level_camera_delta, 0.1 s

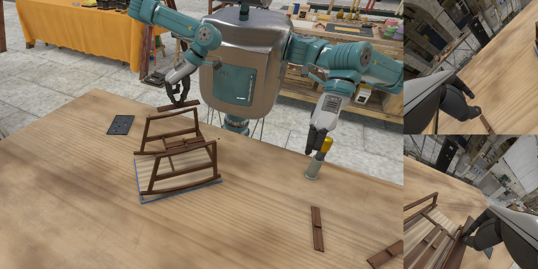R -74 407 653, -1 100 0, -96 -1 -29, 0, tips 15 38 124, 16 57 125, 6 44 67. L 280 391 419, 0 100 0, 46 0 89, 12, tips 15 -28 125, 15 -65 126, 7 -44 74. Base. Camera 678, 1 65 76, 100 -1 0

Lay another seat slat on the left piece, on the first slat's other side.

R500500500t501505499i501494498m500500500 L500500500500500500501t500500500i500500500m500500499 B505506500
